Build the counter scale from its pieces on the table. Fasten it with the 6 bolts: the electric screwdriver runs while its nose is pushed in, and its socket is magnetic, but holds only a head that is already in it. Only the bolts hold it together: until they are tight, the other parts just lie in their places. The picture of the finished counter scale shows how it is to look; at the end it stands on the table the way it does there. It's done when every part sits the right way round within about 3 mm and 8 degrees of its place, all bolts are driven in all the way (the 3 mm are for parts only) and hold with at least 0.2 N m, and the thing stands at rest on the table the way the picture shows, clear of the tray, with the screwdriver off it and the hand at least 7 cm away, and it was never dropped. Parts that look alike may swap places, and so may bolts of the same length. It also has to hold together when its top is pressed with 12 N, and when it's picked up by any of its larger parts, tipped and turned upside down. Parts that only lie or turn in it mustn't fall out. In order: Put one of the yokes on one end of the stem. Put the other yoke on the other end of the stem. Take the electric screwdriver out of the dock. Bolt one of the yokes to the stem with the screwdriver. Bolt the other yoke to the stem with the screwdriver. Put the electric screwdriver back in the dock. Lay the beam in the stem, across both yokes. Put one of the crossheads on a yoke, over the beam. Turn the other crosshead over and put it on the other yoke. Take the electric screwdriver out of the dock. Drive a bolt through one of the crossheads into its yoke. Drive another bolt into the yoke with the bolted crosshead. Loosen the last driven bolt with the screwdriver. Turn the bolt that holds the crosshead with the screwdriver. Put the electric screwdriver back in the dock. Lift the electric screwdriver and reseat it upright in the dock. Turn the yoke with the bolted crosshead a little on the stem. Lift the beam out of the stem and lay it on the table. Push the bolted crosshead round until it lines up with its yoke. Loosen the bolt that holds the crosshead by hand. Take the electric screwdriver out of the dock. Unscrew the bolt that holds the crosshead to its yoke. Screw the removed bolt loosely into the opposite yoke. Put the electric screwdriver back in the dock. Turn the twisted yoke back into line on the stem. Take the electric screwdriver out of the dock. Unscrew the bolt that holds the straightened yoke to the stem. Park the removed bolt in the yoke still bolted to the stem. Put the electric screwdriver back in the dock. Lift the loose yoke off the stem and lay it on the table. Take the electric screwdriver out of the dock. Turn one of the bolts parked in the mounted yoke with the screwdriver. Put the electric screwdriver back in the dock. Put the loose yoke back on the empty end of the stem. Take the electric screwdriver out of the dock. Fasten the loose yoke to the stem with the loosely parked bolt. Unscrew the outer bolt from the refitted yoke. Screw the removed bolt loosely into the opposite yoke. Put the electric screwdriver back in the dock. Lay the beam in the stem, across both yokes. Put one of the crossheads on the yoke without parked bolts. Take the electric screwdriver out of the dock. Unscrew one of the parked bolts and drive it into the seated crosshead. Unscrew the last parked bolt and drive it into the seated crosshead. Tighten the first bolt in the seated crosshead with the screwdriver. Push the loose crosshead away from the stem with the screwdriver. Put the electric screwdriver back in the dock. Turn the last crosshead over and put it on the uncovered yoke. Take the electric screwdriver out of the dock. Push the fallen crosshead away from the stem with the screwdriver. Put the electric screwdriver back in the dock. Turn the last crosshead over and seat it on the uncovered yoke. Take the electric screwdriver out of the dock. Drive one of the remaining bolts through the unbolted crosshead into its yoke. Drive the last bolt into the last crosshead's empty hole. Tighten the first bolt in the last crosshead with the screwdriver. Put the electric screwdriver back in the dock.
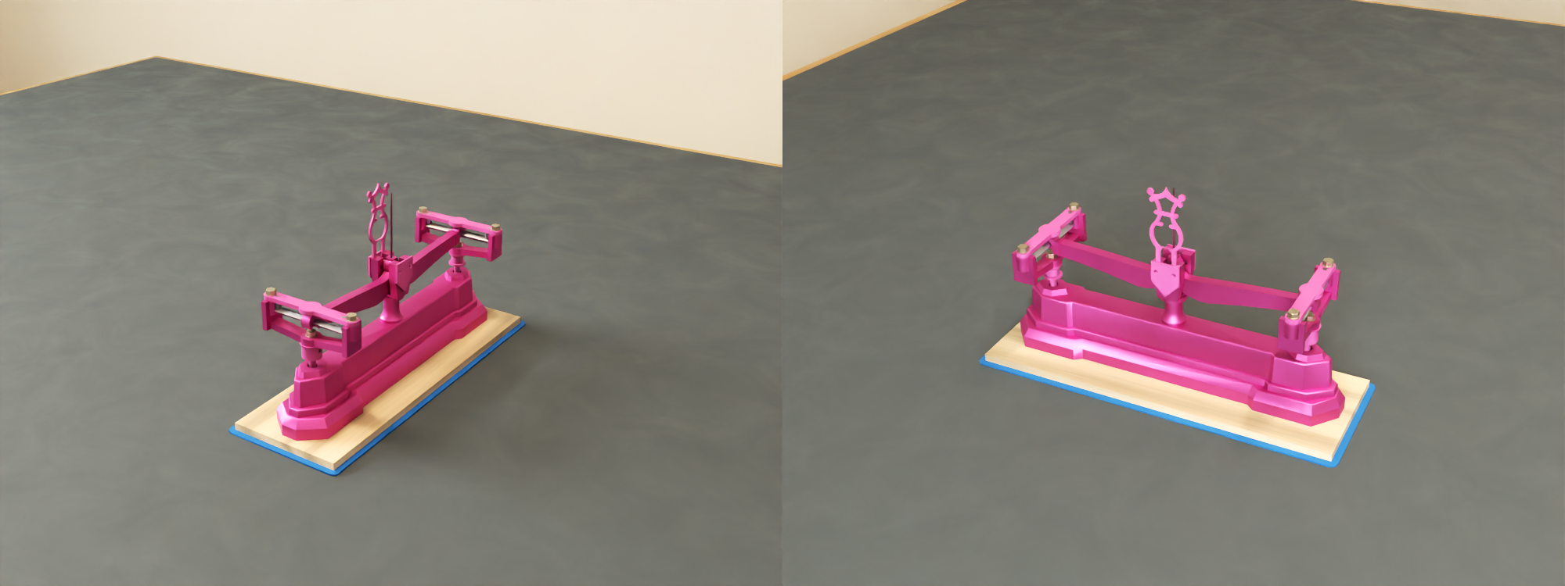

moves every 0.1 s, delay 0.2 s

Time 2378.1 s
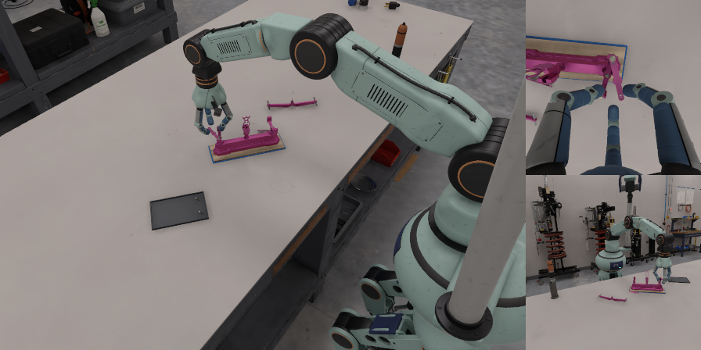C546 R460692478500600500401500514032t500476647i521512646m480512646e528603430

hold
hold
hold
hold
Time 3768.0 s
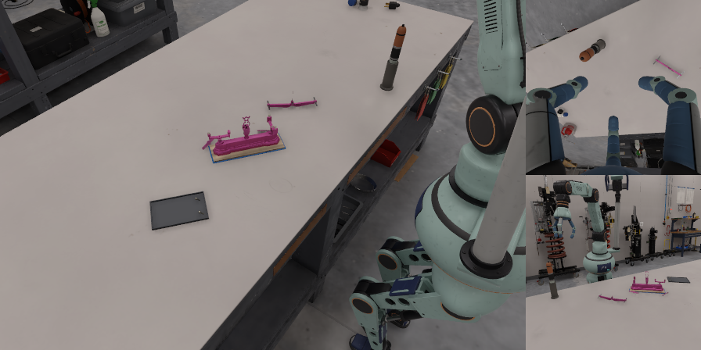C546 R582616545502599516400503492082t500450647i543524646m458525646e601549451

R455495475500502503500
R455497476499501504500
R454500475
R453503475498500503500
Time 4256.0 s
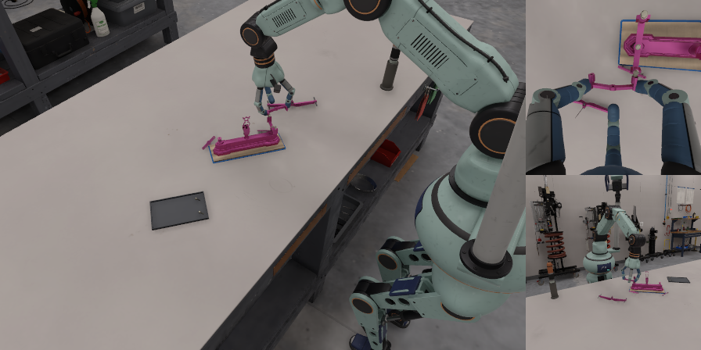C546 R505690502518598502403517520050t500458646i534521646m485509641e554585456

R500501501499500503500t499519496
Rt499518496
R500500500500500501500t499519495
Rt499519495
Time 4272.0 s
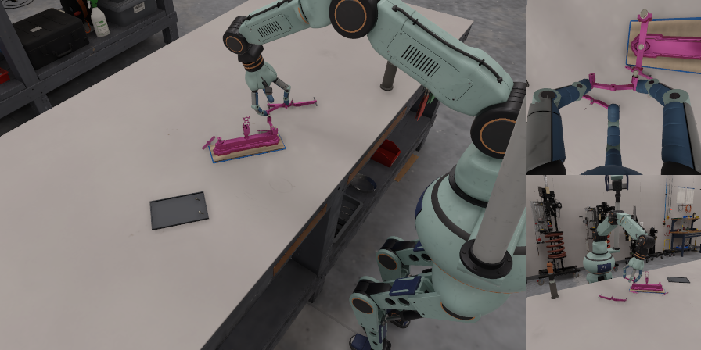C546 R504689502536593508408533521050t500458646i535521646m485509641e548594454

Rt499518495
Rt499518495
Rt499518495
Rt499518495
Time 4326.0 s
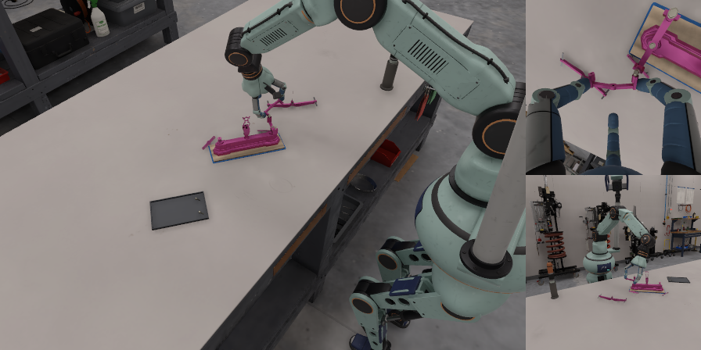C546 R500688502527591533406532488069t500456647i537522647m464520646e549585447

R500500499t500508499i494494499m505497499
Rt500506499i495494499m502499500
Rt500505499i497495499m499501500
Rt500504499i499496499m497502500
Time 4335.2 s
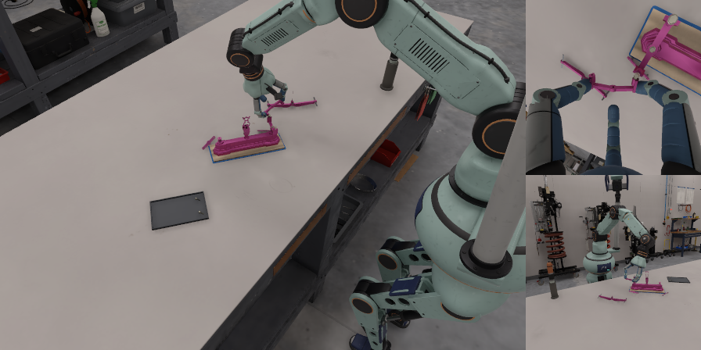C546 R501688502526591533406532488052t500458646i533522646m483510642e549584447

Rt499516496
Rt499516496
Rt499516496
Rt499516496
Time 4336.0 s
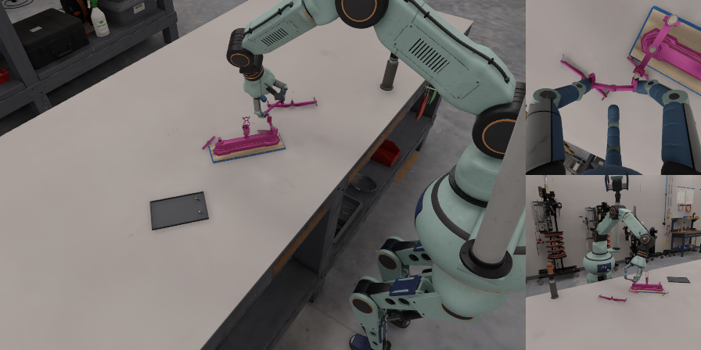C546 R501688502526591533406532488052t500458646i533522646m483510642e549584447

Rt499516496
Rt499516496
Rt499516496
Rt499516496
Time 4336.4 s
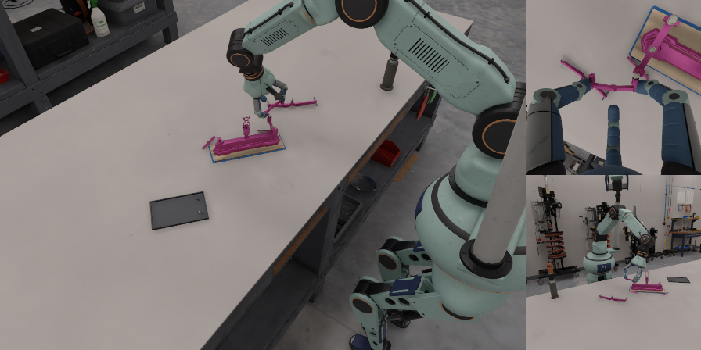C546 R501688502526591533406532488052t500458646i533522646m483510642e549584447

Rt499516496
Rt499516496
Rt499516496
Rt499516496
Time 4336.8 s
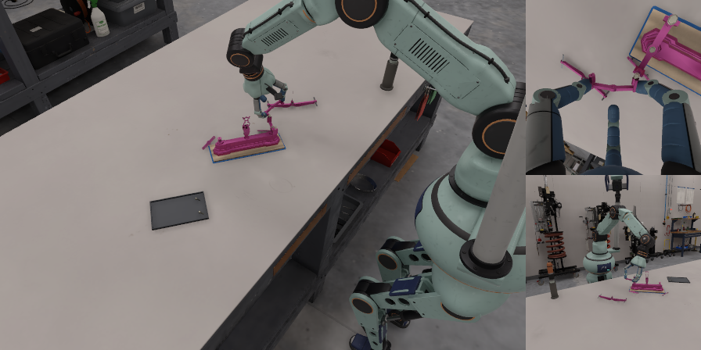C546 R501688502526591533406532488052t500458646i533522646m483510642e549584447

R501499498t499516496
Rt499516496
Rt499516496
Rt499516496
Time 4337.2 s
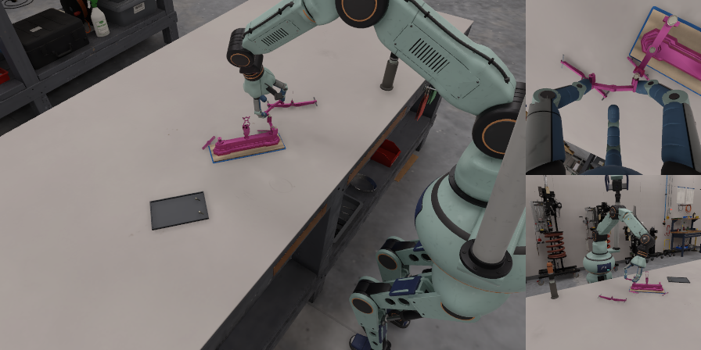C546 R501688502526591533406532488052t500458646i533522646m483510642e549584447

Rt499516496
Rt499516496
Rt499516497
Rt499516497
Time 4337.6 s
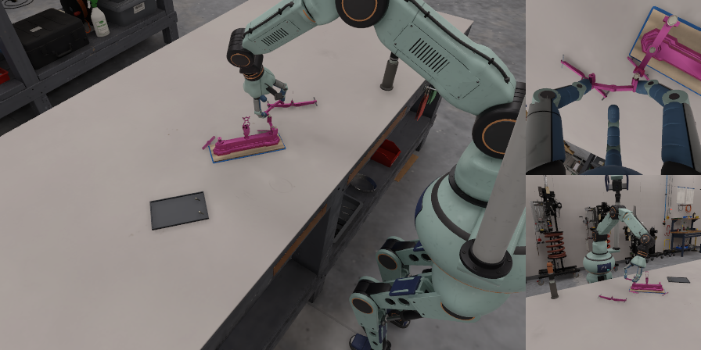C546 R501688502526591533406532488052t500458646i533522646m483510642e549584447

Rt499516496
Rt499516496
Rt499516496
Rt499516496
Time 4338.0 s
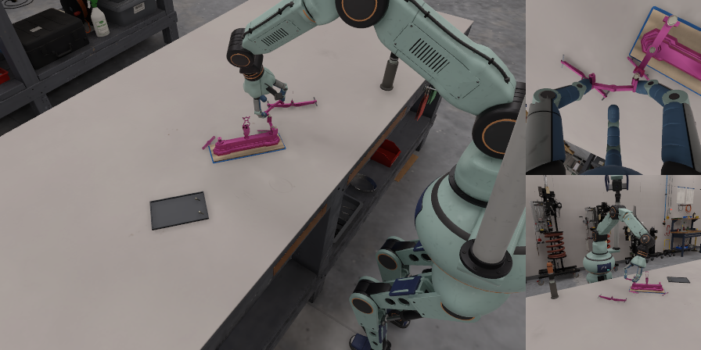C546 R501688502526591533406532488052t500458647i533522646m483510642e549584447

Rt499516496
Rt499516496
Rt499516496
Rt499516496
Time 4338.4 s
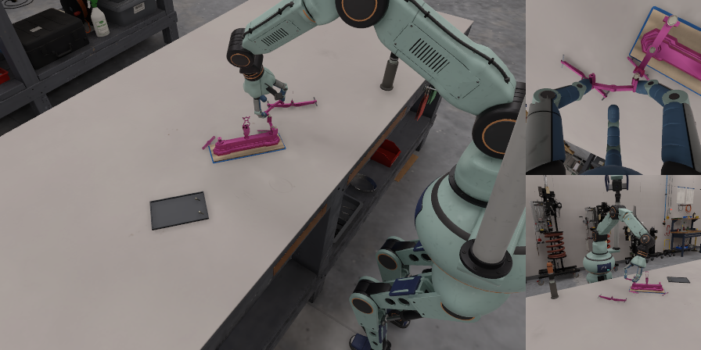C546 R501688502526591533406532488052t500458646i533522646m483510642e549584447

Rt499516496
Rt499516496
R501500498499501500500t499516496
R501500498499502500500t499516496
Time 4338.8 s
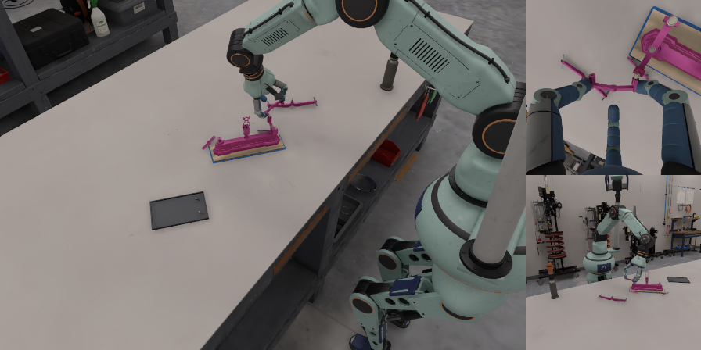C546 R501688502526591533406532488052t500458646i533522646m483510642e549584447

R501500499499502500500t499516496
R502500499500503500500t499516496
R502500499500504500500t499516496
R502500499499505500500t499516496
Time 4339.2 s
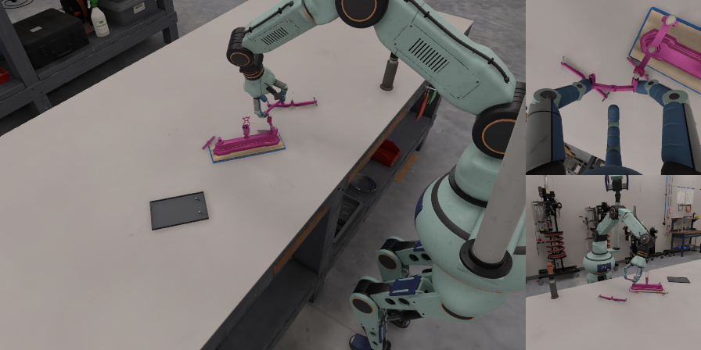C546 R501688502527591531405531491052t500458646i533522646m483510642e549585447

R502500499499504501500t499516496
R502500499499503501500t499516496
R501500499t499515497
Rt499515497
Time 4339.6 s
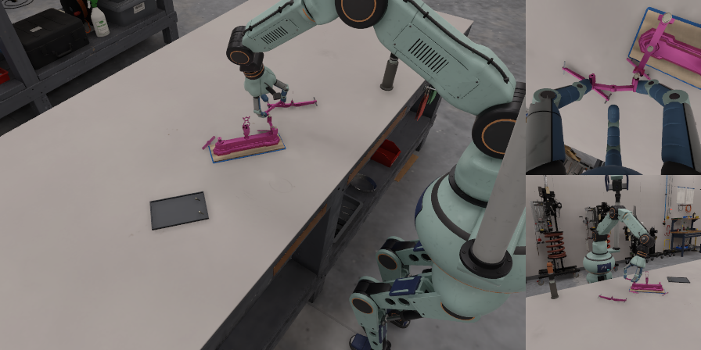C546 R502688502528592529405530497052t500459646i534522646m483510642e549585448

Rt499515497
Rt499516496
Rt499516496
Rt499516496
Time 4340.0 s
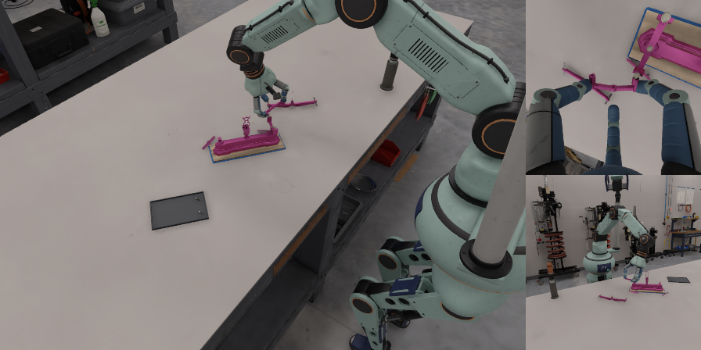C546 R502688502528592529405530497052t500458646i534522646m483510642e549585448

Rt499516496
Rt499516496
Rt499516496
Rt499516496
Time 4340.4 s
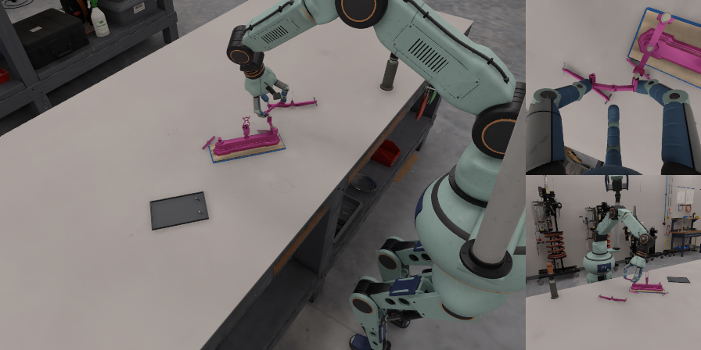C546 R502688502528592529405530497052t500458646i534522646m483510642e549585448

Rt499515497
Rt499515497
Rt499516496
Rt499516496
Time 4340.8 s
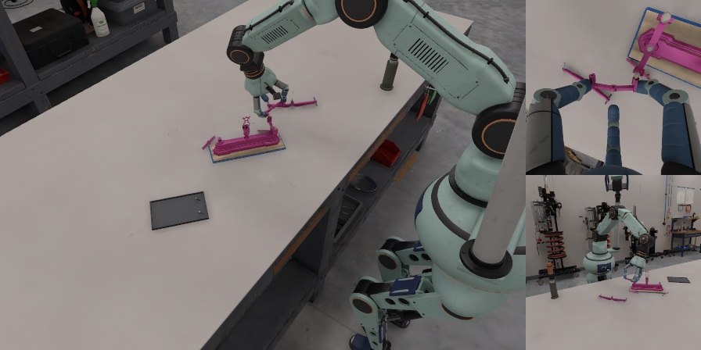C546 R502688502528592529405530497052t500458646i534522646m483510642e549585448

R501500499500501500500t499516496
R501500499500502500500t499516496
R501500499500503500500t499515497
R502500498500503500500t499515497
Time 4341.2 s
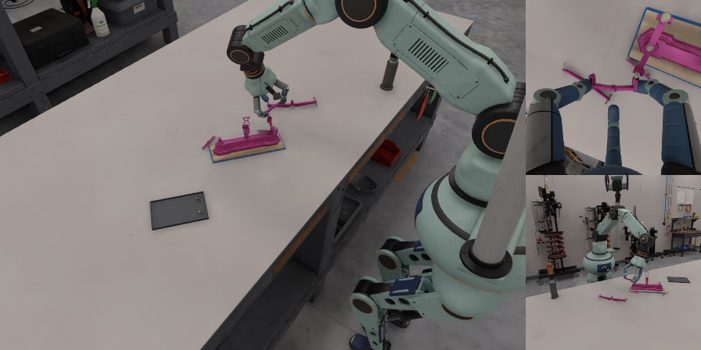C546 R502688502528592528405530498052t500458646i534522646m483510642e549585448

R502500498499504500500t499515496i490481495
R502500499499504500500t499516496
R502500499500504500500t499516496
R502500499500503500500t499515497
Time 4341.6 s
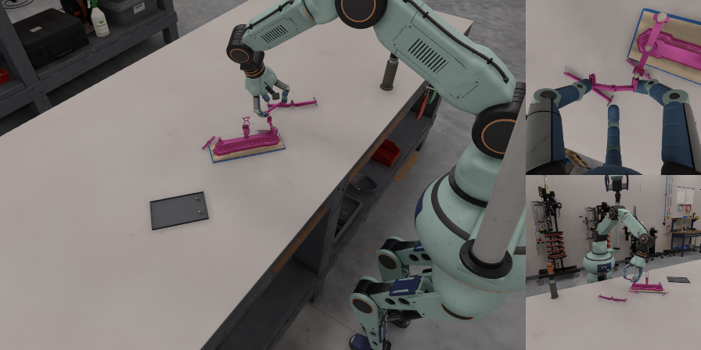C546 R503688502529592526404529503052t500459646i534522646m483510642e549586449

Rt499515497
Rt499515497
Rt499515497
Rt499515496
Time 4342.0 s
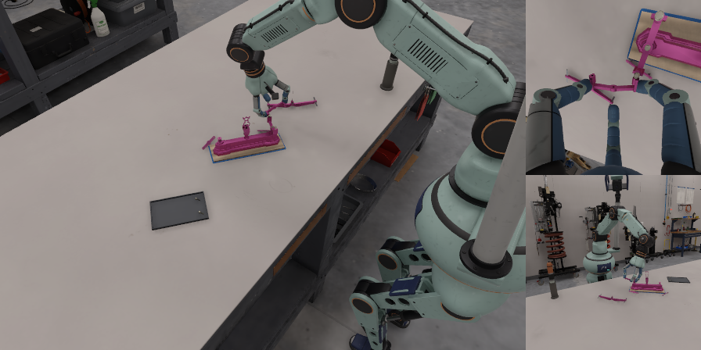C546 R503688502530592526405529506052t500459646i534522646m483510642e549586449

Rt499515496
Rt499515496
Rt499515497
Rt499515497
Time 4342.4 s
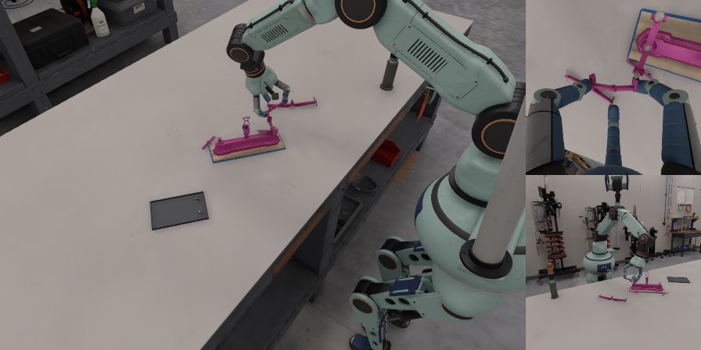C546 R503688502530592526405529506052t500459646i534522646m483510642e549586449

Rt499515497
Rt499515496
Rt499515496
Rt499515496
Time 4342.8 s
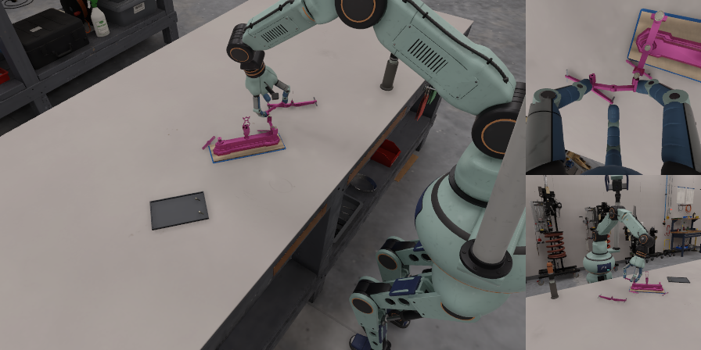C546 R503688502530592526404529506052t500459646i534521646m483510642e549586449

Rt499515497
Rt499515497
R501500499500501500500t499515497
Rt499515496
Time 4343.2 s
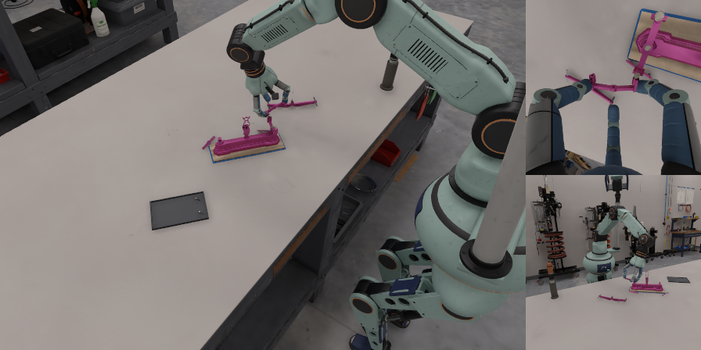C546 R503688502530592526404529506052t500459646i534521646m483510642e549586449

R501500498499502500500t499515496
R502501498499503500500t499515496
R502501498500504501500t499515497
R502500498500505501500t499515497
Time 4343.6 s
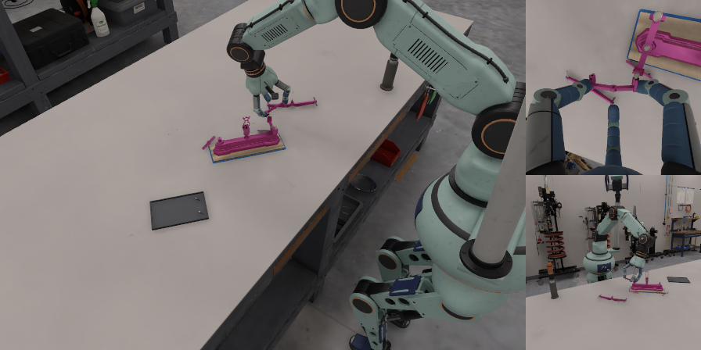C546 R503689502530592524405529509052t500459646i534522646m483510642e549586449

R502500498499504500500t499515497
R502501499499503500500t499515497
Rt499515497
R501500498500501500500t499515497
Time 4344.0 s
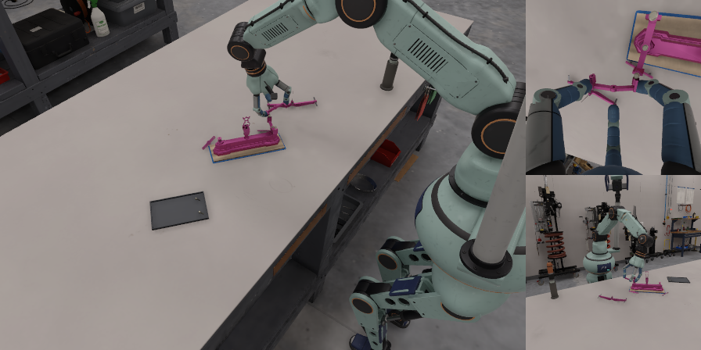C546 R504688502530593522405528514052t500459646i534522646m483510642e550586450

Rt499515496
Rt499515496
Rt499515496
Rt499515497
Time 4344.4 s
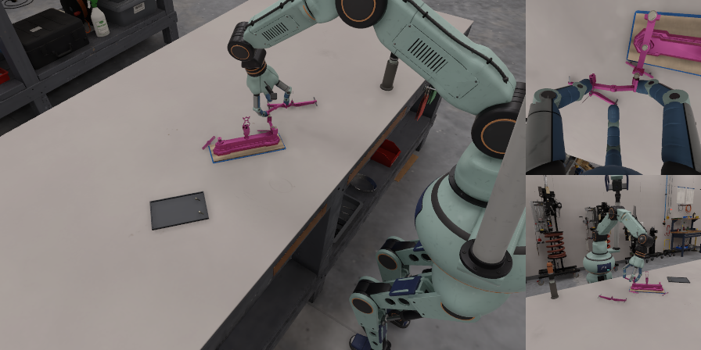C546 R504688502530593522405528515052t500459646i534522646m483510642e550586450

Rt499515497
Rt499515497
Rt499515496
Rt499515496
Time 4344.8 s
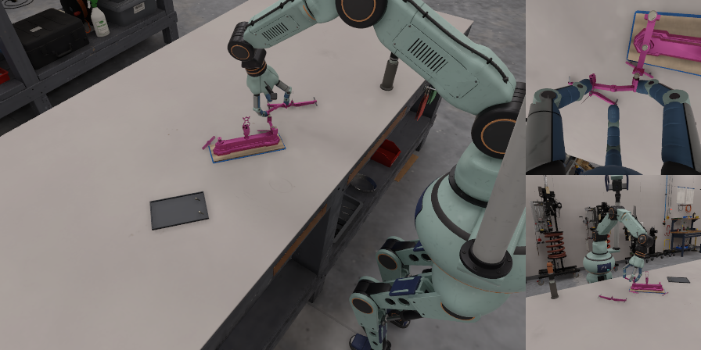C546 R504688502530593522405527515052t500459647i534522646m483510642e550586450

Rt499515496
Rt499515496
Rt499515497
Rt499515497
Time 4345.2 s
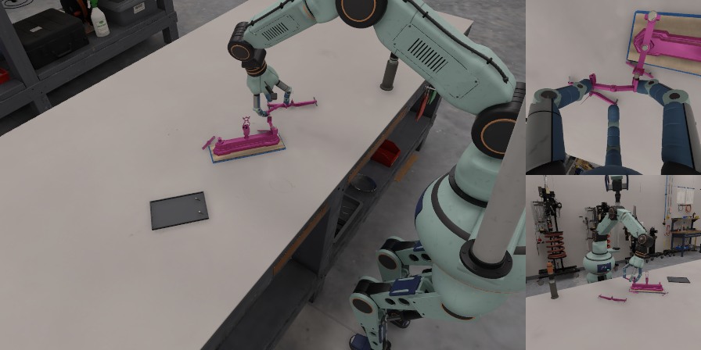C546 R504688502530593522405527515052t500459646i534522646m483510642e550586450

Rt499515496
Rt499515496
Rt499515496
Rt499515497
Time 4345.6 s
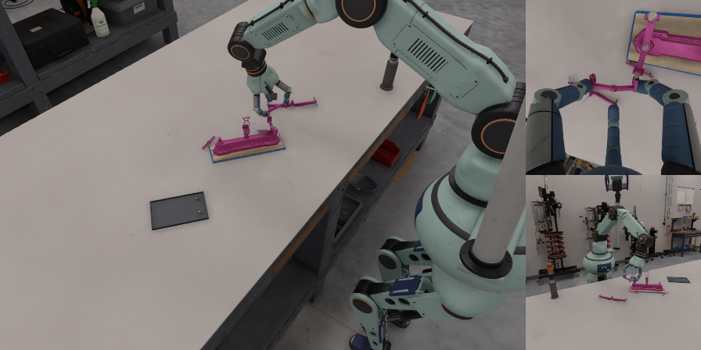C546 R504688502530593522405527515052t500459646i534522646m483510642e550586450

Rt499515497
Rt499515496
Rt499515496
Rt499515496
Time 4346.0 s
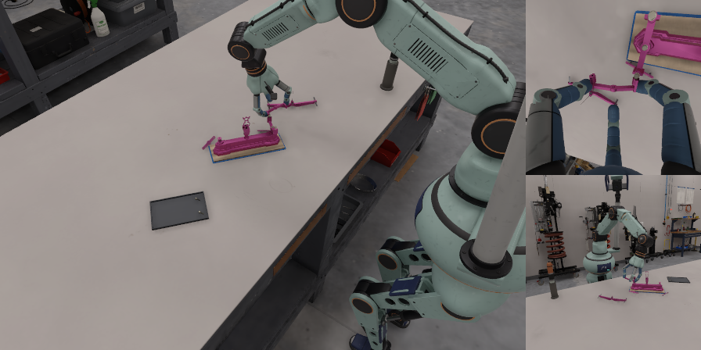C546 R504688502530593522405527515052t500459647i534522646m483510642e550586450

Rt499515496
Rt499515497
Rt499515497
Rt499515496
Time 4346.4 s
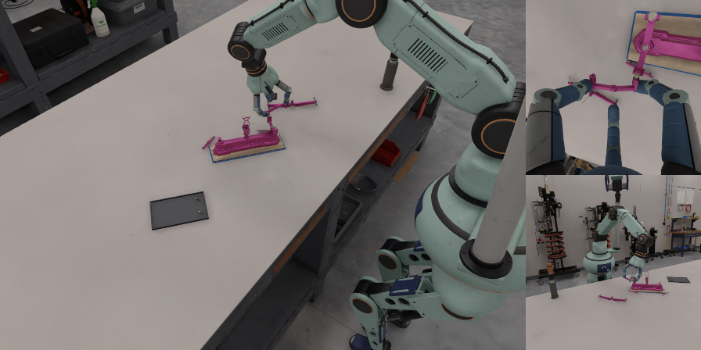C546 R504688502530593522405527515052t500459646i534522646m483510642e550586450

Rt499515496
Rt499515496
Rt499515496
Rt499515497
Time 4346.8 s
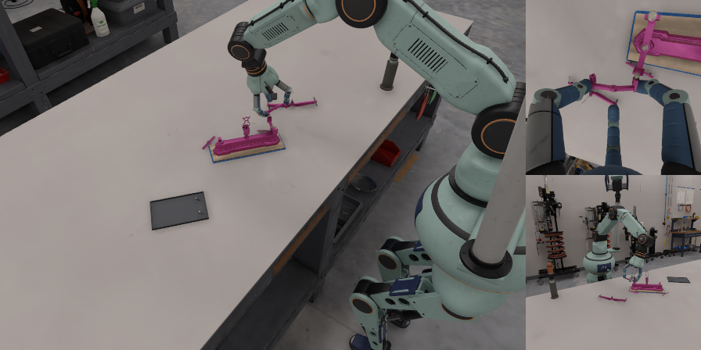C546 R504688502530593522405527515051t500459646i534522646m483510642e550586450

Rt499515497
Rt499515496
Rt499515496
Rt499515496
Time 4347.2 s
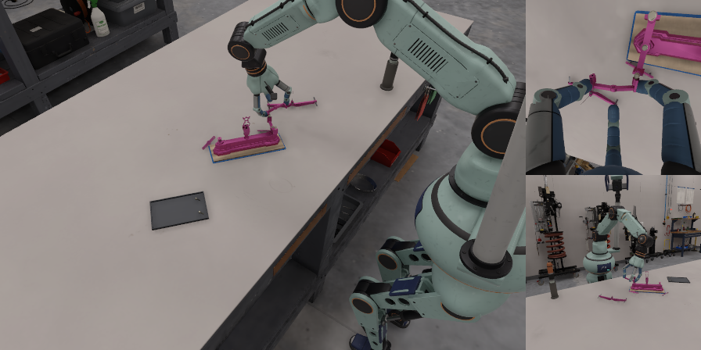C546 R504688502530593522405527515052t500459646i534521646m483510642e550586450

Rt499515497
Rt499515497
Rt499515496
Rt499515496
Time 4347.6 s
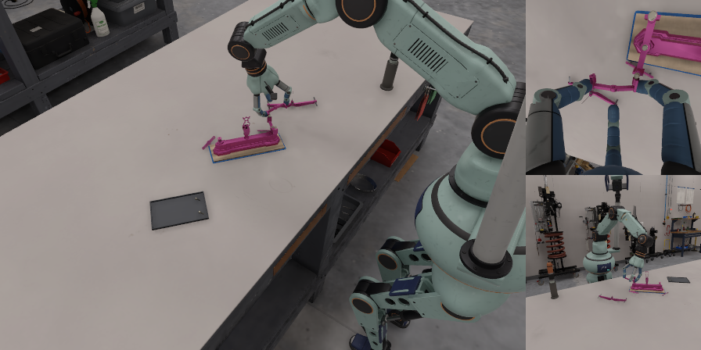C546 R504688502530593522405527515051t500459646i534522646m483510642e550586450

Rt499515496
Rt499515496
Rt499515497
Rt499515497
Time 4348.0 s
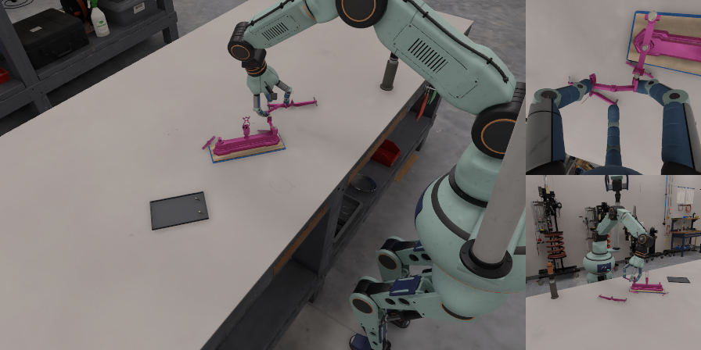C546 R504688502530593522405527515051t500459646i534522646m483510642e550586450

Rt499515496
Rt499515496
Rt499515496
Rt499515496
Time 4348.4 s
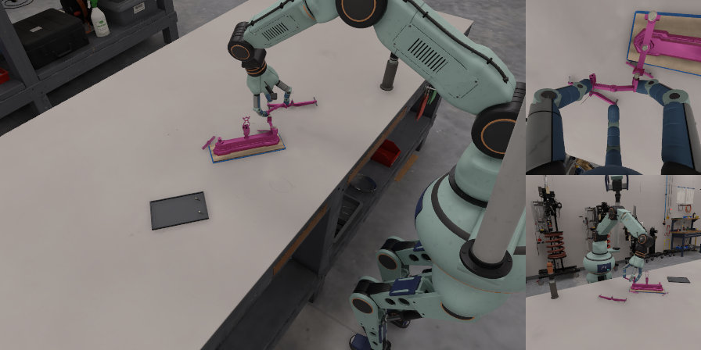C546 R504688502530593522405527515051t500459646i534522646m483510642e550586450

Rt499515497
Rt499515497
Rt499515497
Rt499515496
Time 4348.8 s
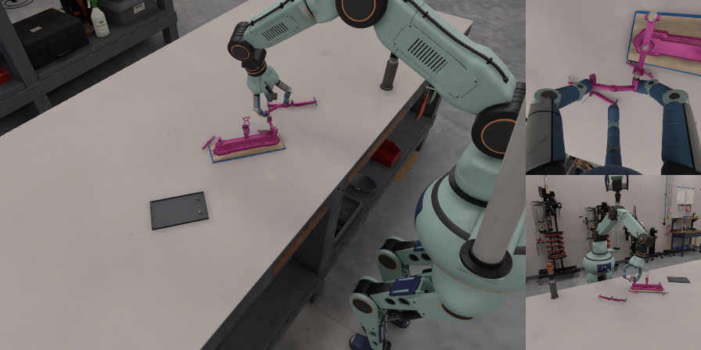C546 R504688502530593522405527515051t500459646i534522646m483510642e550586450

Rt499515496
Rt499515496
Rt499515496
Rt499515496
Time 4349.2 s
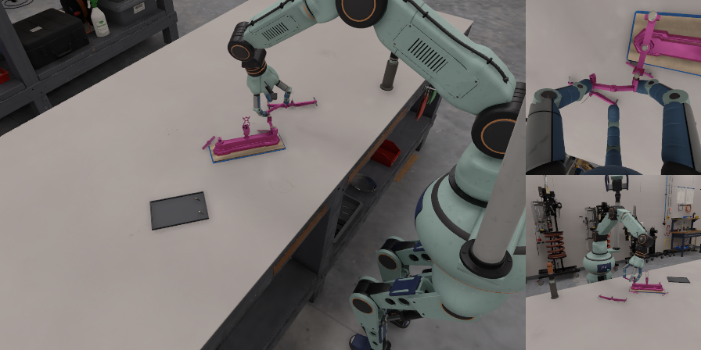C546 R504688502530593522405527515051t500459646i534522646m483510642e550586450

Rt499515496
Rt499515497
Rt499515497
Rt499515496
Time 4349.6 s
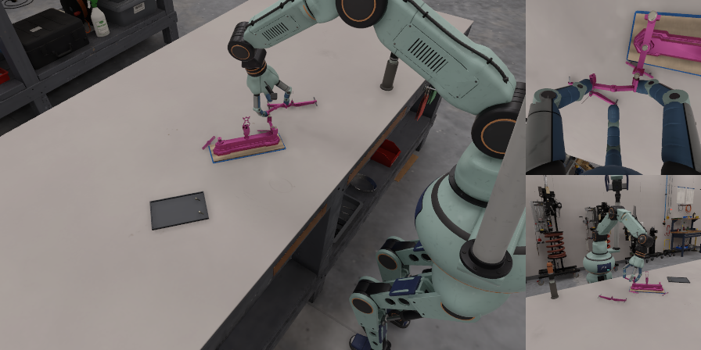C546 R504688502530593522405527515051t500459646i534522646m483510642e550586450

Rt499515496
Rt499515496
Rt499515496
Rt499515497
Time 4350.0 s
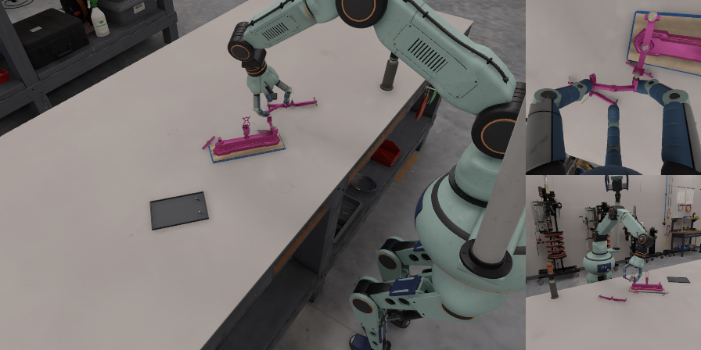C546 R504688502530593522405527515051t500459646i534522646m483510642e550586450

Rt499515497
Rt499515496
Rt499515496
Rt499515496
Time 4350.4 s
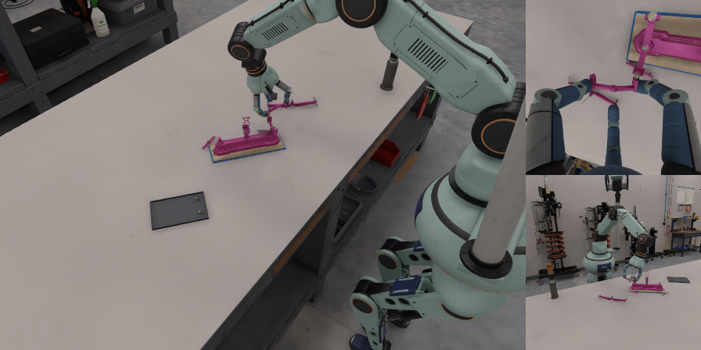C546 R504688502530593522405527515051t500459647i534521646m483510642e550586450

Rt499515496
Rt499515496
Rt499515497
Rt499515497
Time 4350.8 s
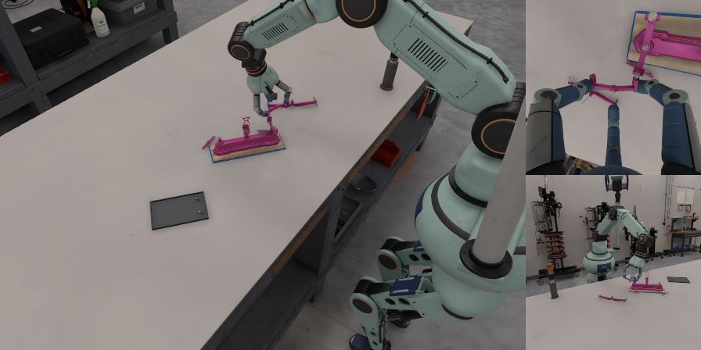C546 R504688502530593522405527515051t500459646i534521646m483510642e550586450

Rt499515496
Rt499515496
Rt499515496
Rt499515496
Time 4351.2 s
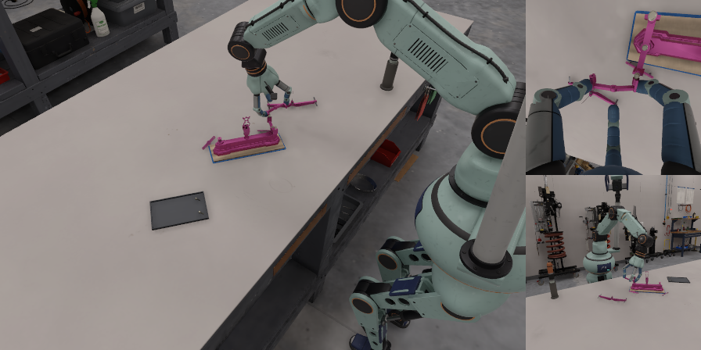C546 R504688502530593522405527515051t500459646i534521646m483510642e550586450

Rt499515496
R500501499500498500500t499515497
R499501499500497500500t499515497
Rt499515496
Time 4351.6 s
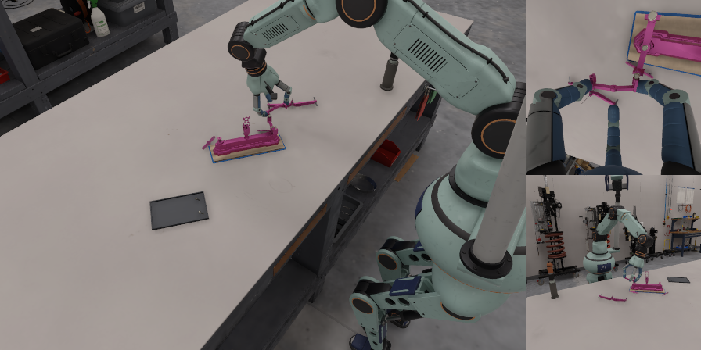C546 R504689502530593522405527515051t500459646i534521646m483510642e550586450

Rt499515496
R500500498499499500500t499515496
Rt499515496
Rt499515496
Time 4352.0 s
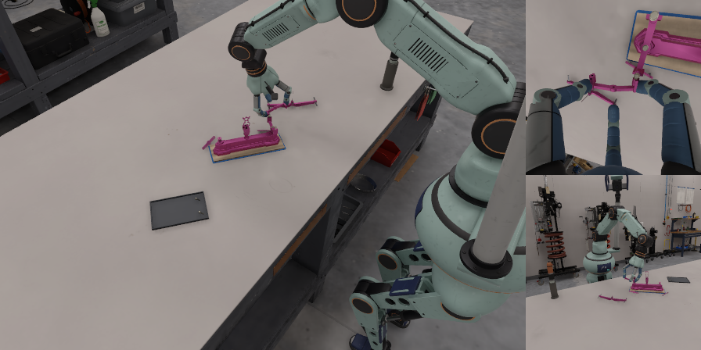C546 R504689501529593523405527512051t500459646i533521646m483510642e550585450

Rt499515496
Rt499515496
Rt499515497
Rt499515497
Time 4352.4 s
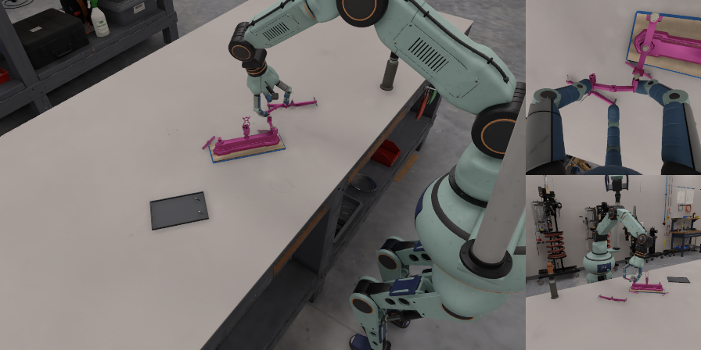C546 R504689502529593522404527512051t500459646i533521646m483510642e550585450

Rt499515497
Rt499515496
Rt499515496
Rt499515496
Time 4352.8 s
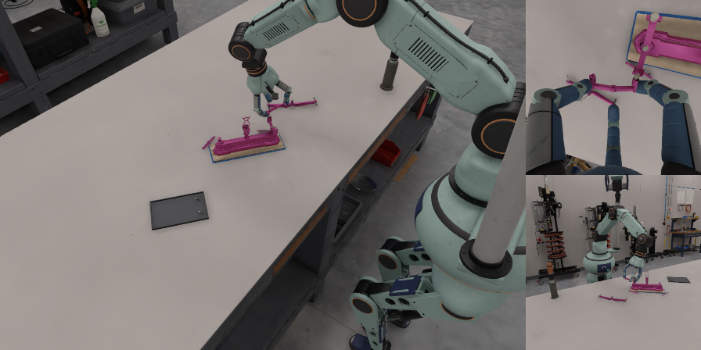C546 R504689501529593522404527512051t500459646i533521646m483510642e550585450

Rt499515497
Rt499515497
Rt499515497
Rt499515496
